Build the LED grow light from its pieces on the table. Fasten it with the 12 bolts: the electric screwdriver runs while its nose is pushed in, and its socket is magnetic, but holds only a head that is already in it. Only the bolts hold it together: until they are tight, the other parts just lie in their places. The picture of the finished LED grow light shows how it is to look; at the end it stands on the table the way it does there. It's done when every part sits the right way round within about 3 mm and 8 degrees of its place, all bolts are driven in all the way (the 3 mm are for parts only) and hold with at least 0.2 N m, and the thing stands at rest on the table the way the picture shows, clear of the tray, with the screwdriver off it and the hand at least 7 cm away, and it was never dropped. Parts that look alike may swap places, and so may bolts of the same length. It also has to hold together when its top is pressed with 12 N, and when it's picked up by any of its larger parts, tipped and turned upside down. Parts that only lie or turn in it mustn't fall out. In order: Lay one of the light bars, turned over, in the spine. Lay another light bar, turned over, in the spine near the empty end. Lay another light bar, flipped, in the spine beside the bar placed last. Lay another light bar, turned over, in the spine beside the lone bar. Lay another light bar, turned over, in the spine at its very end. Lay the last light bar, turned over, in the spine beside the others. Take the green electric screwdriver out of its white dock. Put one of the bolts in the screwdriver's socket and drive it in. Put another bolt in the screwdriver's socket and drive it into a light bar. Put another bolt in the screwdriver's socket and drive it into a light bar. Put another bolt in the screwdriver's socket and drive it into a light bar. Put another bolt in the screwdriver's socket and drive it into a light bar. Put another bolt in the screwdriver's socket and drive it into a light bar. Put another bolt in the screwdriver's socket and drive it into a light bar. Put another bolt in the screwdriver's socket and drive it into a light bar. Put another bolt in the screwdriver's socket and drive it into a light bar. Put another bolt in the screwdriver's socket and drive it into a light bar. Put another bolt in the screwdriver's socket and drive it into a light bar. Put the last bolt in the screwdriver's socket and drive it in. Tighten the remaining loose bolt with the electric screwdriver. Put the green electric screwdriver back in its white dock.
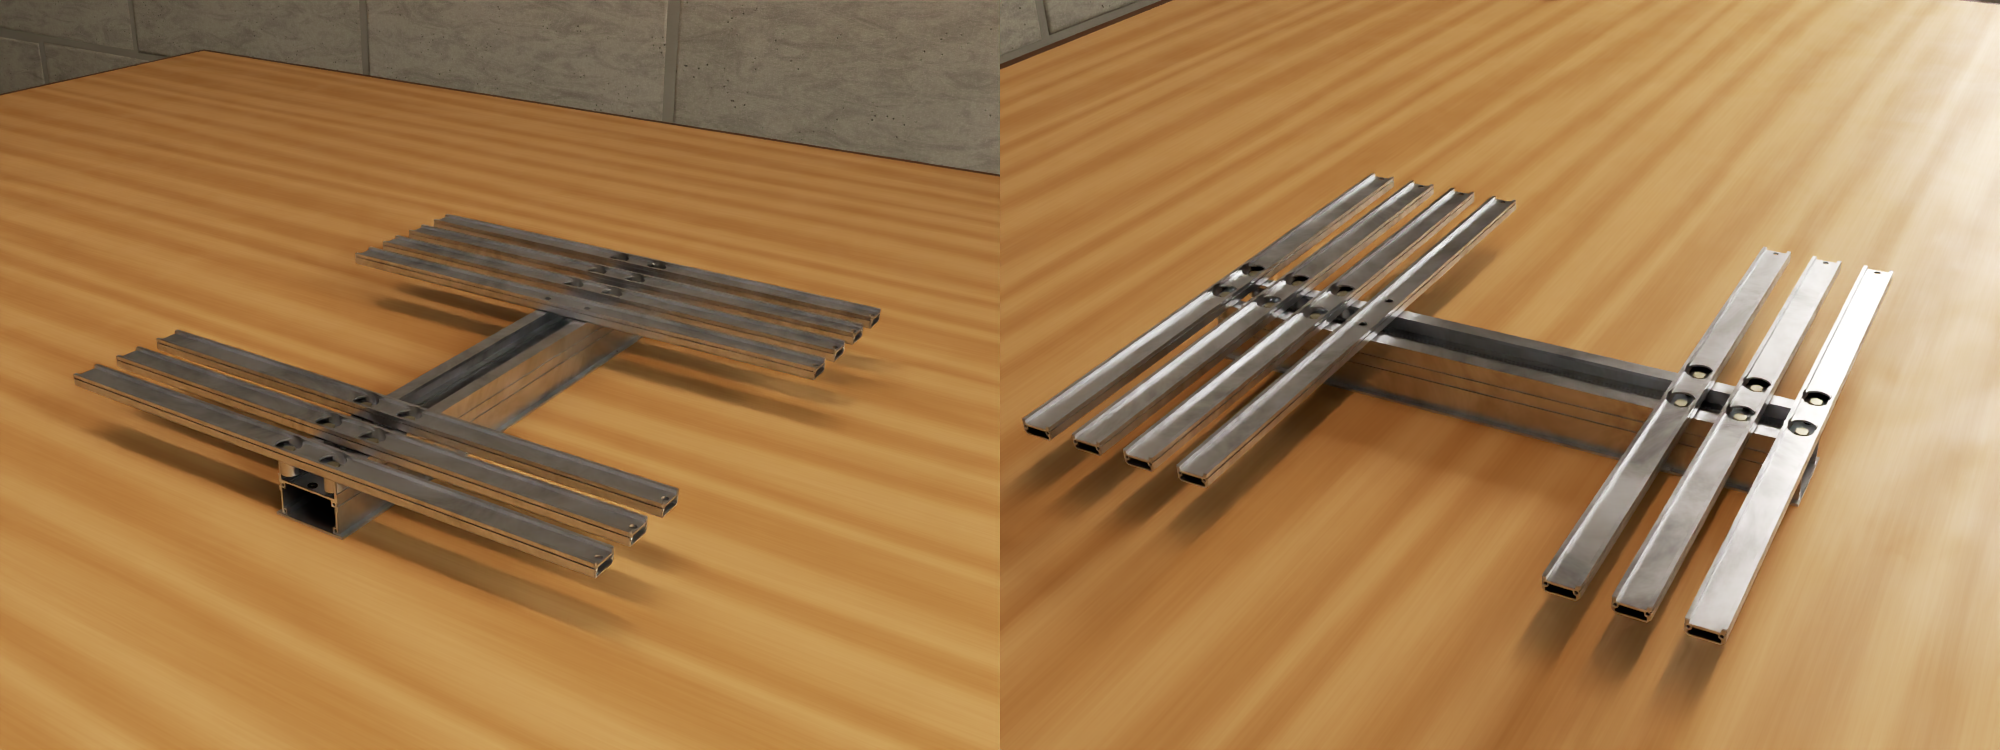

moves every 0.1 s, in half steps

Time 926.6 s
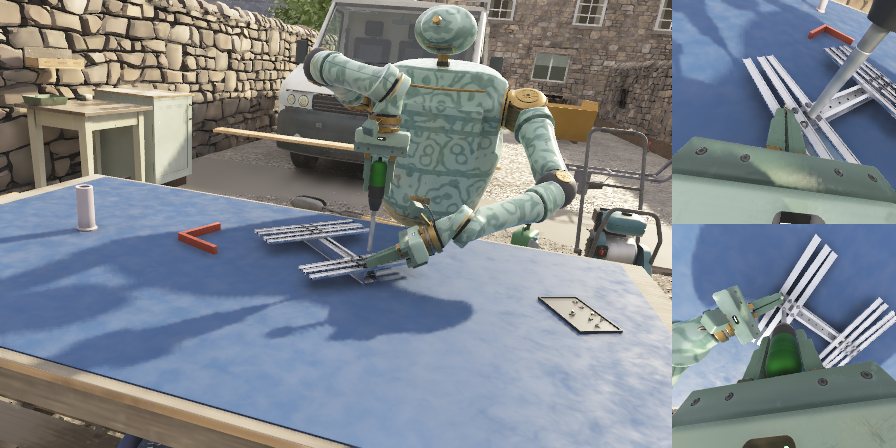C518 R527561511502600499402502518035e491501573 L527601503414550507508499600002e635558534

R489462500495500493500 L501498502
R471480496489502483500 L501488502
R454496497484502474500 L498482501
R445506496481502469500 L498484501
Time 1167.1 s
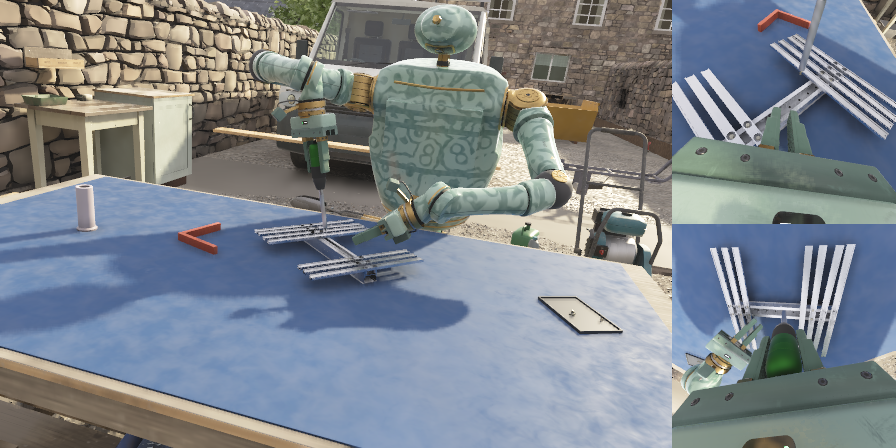C518 R495560541520598492431520570034e452505607 L524597525422558523533507594011e633558534

R481490583503500518500 L606504463471518481500
R479490585503500518500 L610506462471520479500
R482498576504500516500 L613506460471522479500
R486506559504500511500 L613504460472522479500
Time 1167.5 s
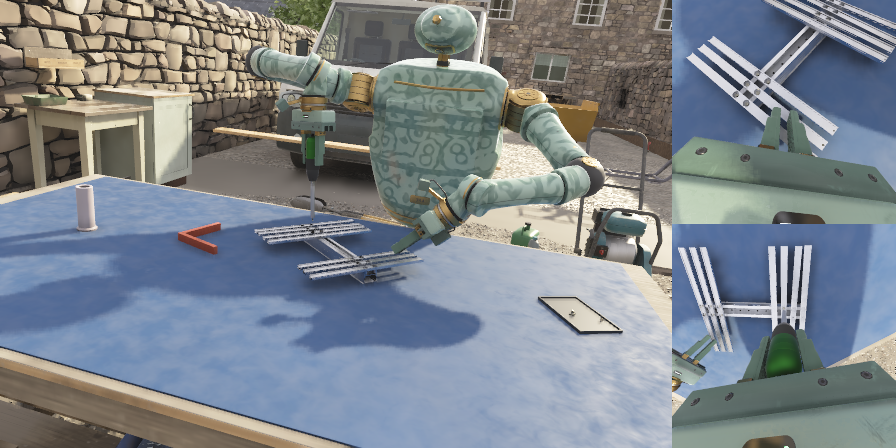C518 R491560556508599493430511570034e447503619 L544598518433571519546520587011e648549531

R493518537503500507500 L615504460474524478500
R498528516 L613504460474526478500
R498528505 L613504460476526477500
R499518503 L611502459478526476500
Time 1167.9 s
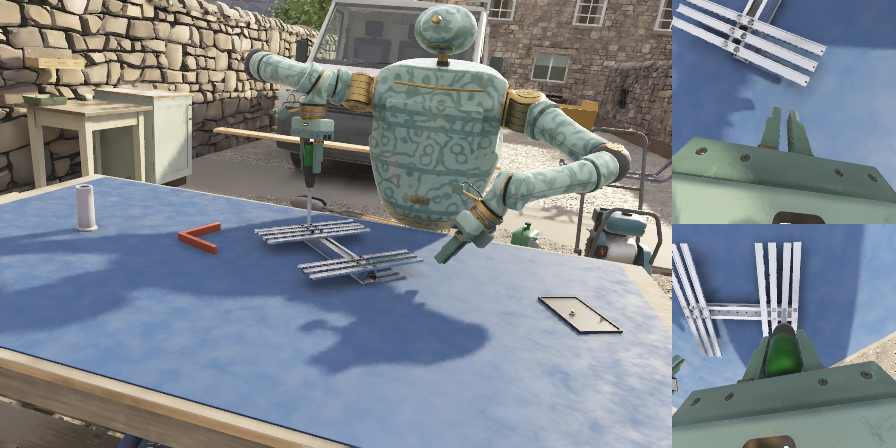C518 R489566560505600494429508570034e446505622 L571599508450585514566527570011e660540531

R501508502 L613502459478528476500
L615502460478528476500
L613502460480528476500
L613500460482530475500
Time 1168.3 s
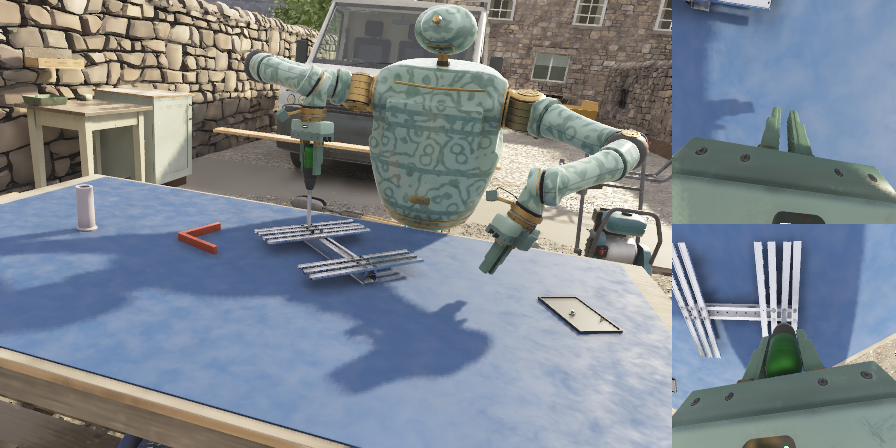C518 R490566561505600494429508570034e446506622 L595599499467594508583524551011e669532534

L615500460484530474500
L615500460485530473500
L617500459487530473500
L615502460487530473500
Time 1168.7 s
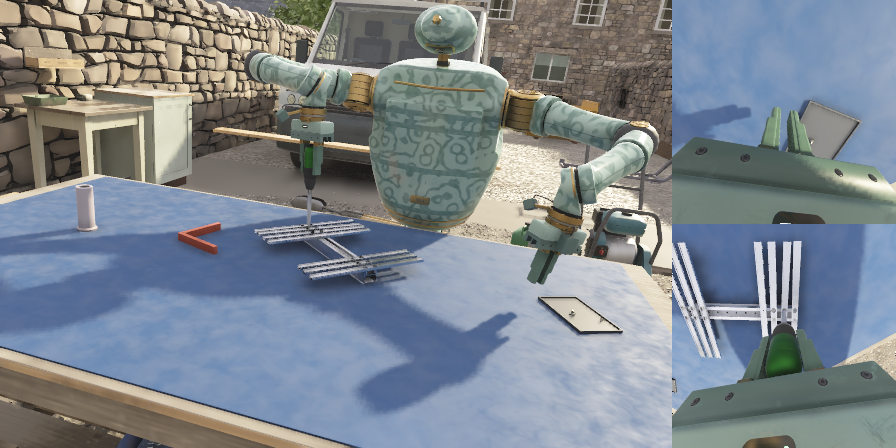C518 R490566561505600494429508570034e446506622 L616599491484599504594514532011e676527536

L603508462490528474500
L583516470492522479500
L556526478494514485500
L528536489497508493500
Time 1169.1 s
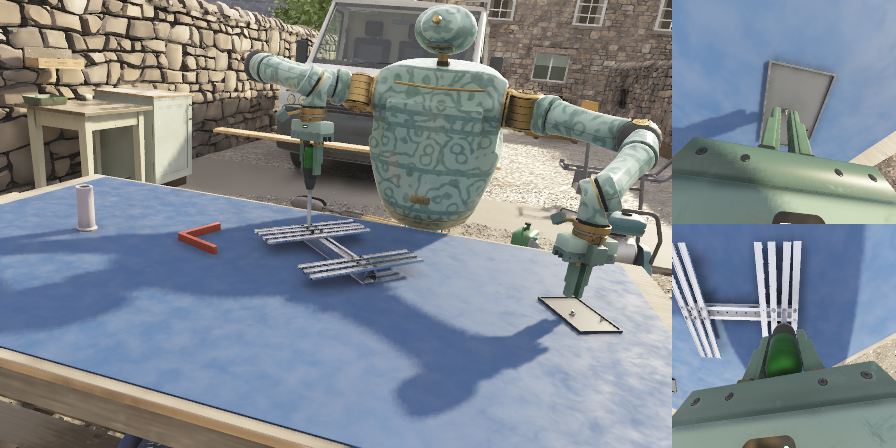C518 R490566561505600494429508570034e446506622 L634603485499600499599502516011e678526538

L510534498
L503522501499500498500
L501510502
hold
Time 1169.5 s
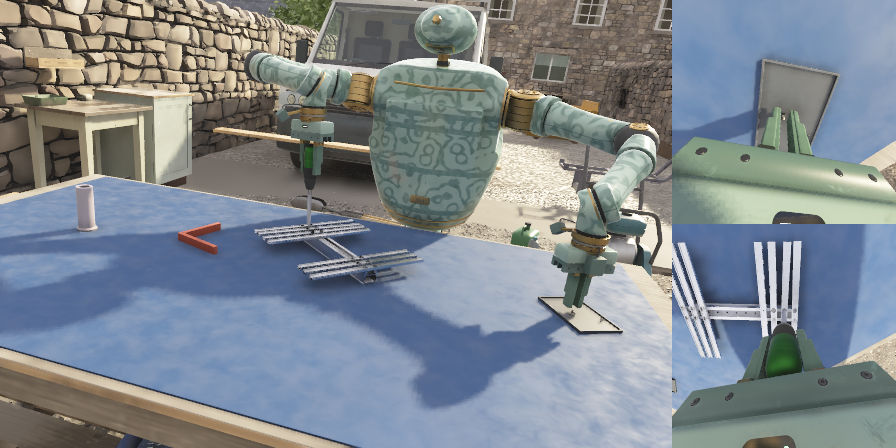C518 R490566561505600494429508570034e446506622 L635608484500600499599500515011e677528537

L502500499
hold
hold
hold
hold
